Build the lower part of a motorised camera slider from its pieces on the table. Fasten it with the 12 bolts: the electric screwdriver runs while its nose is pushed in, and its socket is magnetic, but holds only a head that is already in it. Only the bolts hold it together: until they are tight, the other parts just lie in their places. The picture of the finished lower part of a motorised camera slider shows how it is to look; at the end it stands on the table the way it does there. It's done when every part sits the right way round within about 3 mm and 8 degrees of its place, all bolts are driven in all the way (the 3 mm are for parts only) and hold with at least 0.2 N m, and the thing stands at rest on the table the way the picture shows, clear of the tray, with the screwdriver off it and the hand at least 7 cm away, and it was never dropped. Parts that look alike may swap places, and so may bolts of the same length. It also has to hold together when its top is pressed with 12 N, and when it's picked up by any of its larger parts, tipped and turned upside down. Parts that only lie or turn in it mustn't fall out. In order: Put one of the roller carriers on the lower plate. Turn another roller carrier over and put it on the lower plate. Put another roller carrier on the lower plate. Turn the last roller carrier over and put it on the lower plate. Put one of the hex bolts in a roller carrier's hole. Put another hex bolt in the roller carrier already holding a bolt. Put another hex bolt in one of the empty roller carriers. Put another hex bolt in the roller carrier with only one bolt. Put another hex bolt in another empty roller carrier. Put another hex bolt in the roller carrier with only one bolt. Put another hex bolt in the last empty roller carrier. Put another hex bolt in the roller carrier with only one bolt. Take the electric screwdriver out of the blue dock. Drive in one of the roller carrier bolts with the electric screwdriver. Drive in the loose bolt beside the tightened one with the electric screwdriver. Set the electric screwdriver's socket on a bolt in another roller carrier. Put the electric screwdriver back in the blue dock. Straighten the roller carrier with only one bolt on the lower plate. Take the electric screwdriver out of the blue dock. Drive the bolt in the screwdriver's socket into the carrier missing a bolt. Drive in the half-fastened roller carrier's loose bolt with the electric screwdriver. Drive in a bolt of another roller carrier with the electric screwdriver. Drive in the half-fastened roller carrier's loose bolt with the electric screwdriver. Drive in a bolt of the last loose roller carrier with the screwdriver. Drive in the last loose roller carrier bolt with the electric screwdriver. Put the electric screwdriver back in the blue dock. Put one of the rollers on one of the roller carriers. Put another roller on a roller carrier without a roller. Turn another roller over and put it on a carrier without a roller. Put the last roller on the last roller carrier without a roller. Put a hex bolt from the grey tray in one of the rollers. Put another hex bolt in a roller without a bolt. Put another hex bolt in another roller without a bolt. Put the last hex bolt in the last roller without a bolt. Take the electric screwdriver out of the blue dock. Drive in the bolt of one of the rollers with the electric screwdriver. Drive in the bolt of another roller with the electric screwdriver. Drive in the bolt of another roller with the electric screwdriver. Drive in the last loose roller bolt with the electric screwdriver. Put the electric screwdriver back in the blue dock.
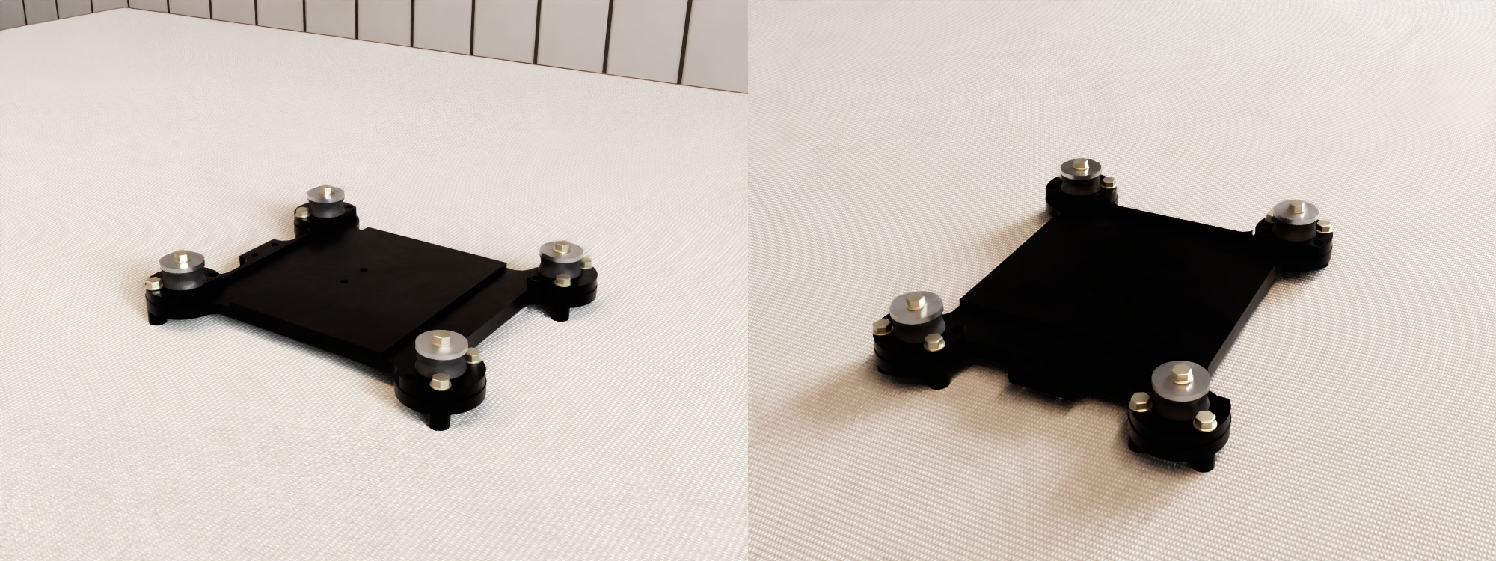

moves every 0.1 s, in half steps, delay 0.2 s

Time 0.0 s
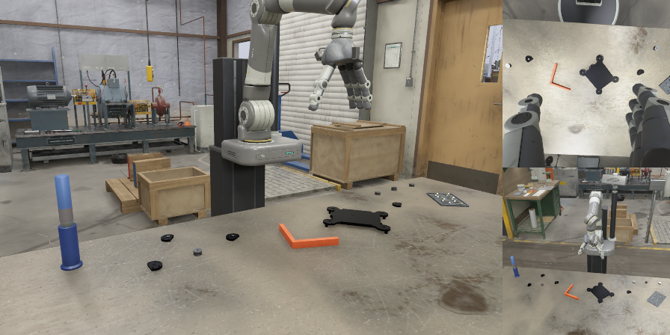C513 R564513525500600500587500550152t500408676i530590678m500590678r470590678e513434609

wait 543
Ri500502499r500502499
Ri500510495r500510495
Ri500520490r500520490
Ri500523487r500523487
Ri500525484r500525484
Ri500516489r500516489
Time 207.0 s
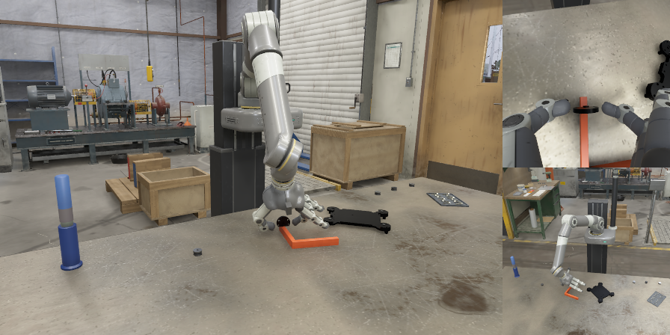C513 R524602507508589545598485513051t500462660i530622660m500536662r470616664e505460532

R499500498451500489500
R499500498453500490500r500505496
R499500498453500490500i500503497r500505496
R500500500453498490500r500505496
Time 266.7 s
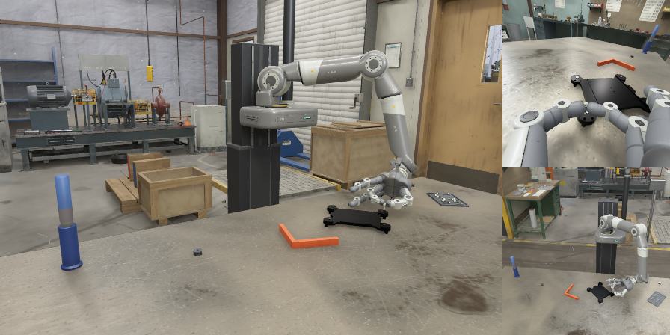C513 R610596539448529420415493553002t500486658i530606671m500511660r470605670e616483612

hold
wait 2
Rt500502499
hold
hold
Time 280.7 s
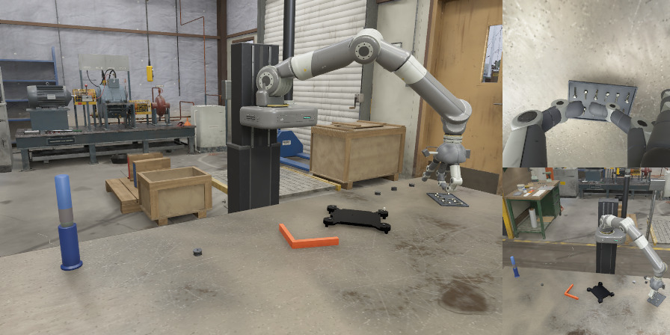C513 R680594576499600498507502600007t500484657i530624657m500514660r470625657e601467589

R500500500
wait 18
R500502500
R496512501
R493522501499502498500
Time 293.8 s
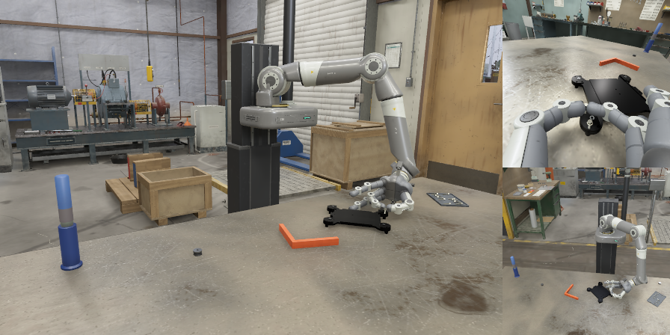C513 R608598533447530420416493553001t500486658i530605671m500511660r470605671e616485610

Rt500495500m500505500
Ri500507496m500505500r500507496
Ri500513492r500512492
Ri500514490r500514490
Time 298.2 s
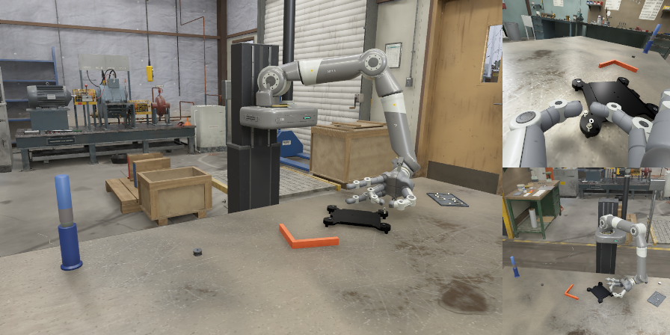C513 R611592535446533423417493556012t500482658i530625657m500516660r470624657e615479610

R582468535526536475500t500504498i500494505m500493496r500493506
R586476537528538471500t500506497i500493506m500491495
R588482539527538470500i500493506m500493497r500492506
R588488539524538469500t500499501i500505496m500504503r500505495
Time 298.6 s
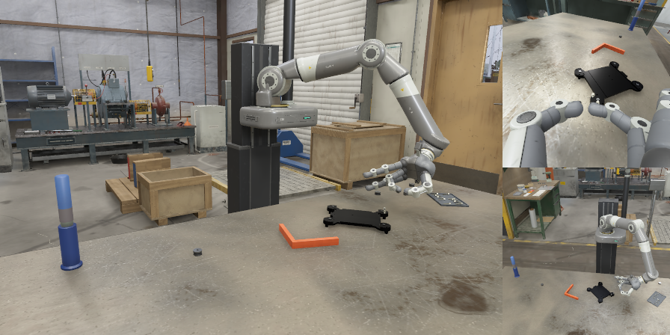C513 R628585543436556447433494574003t500484656i530620661m500510657r470619662e611473604

R585494538523538468500t500497502
R585498538520538465500
R585500538519538463500
R585500538516538463500
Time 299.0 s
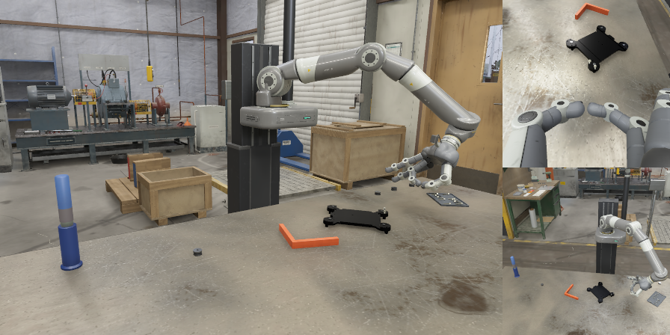C513 R645584551440575472452494588005t500484657i530623659m500513659r470622658e610476600

R583502540512538461500r500501500
R582506541509538461500
R583514542508538459500e485494473
R582526541505538459500
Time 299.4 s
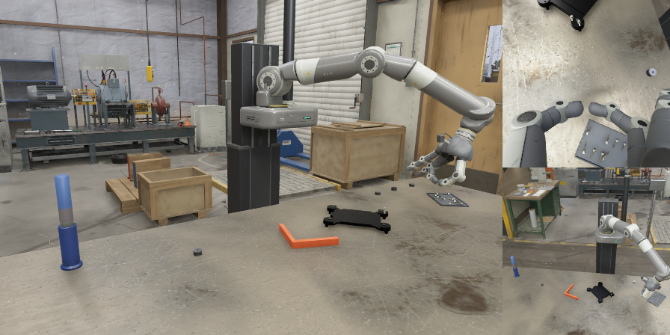C513 R667584562462592497482495598008t500483657i530623658m500514660r470625656e608481595

R578532539503536461500
R569534538500532463500
R560532533499526467500
R541524523499518477500
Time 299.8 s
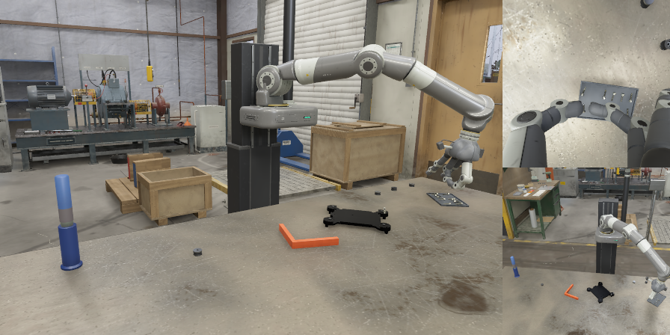C513 R683590570485599505505495600008t500483657i530623658m500514660r470625657e607480592

R522514510500510487500
R508506504499504493500
hold
R500500500
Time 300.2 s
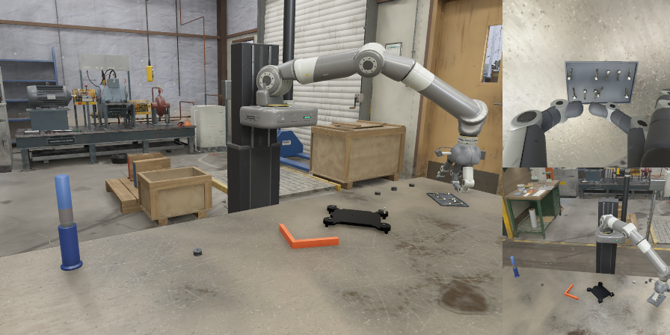C513 R691594574499600505516495599008t500483657i530623658m500514660r470625657e606479591

hold
hold
hold
hold
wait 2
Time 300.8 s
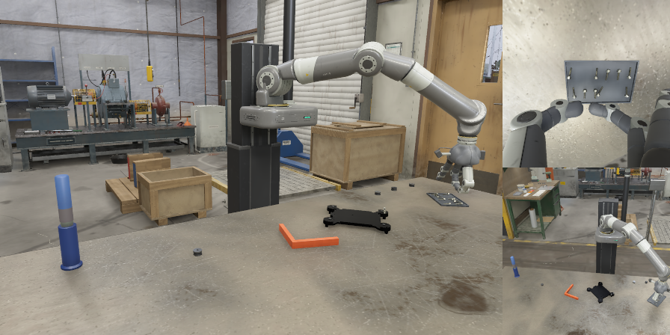C513 R691594574500600505516495599008t500483657i530623658m500514660r470625657e606478591

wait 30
R497502500
R490512501
R483520501
R479526502
R478530505
R484528503
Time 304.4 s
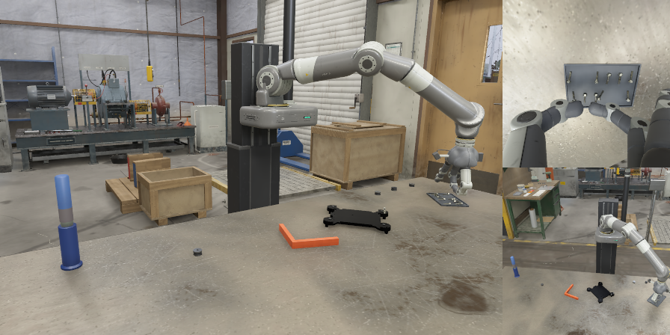C513 R689597575500600505516495599008t500483657i530623658m500514660r470625657e605478590

R493522501
R497516500
R500512500
hold
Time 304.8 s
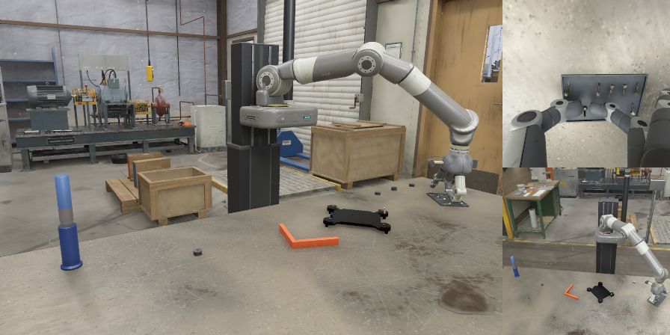C513 R685603575500600505516495599008t500483657i530623658m500514660r470625657e605479589

hold
R504500499
R506500498
R509500498
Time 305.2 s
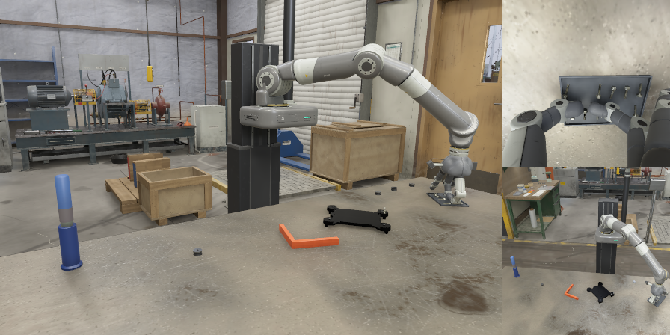C513 R686605575500600505516495599008t500483657i530623658m500514660r470625657e605481589

R510498499
R508500501
R507500499
R504500499
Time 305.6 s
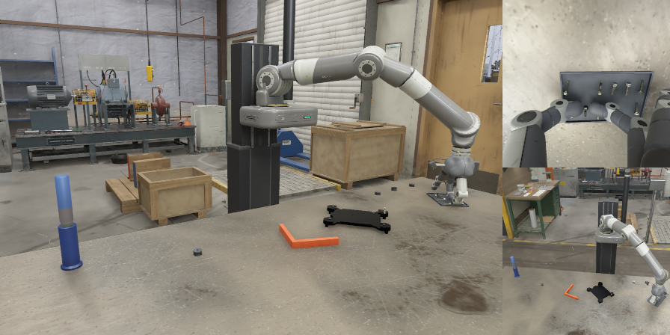C513 R688605575500600505516495599008t500483657i530623658m500514660r470625657e606482590

hold
hold
hold
Rt500503501m500497501
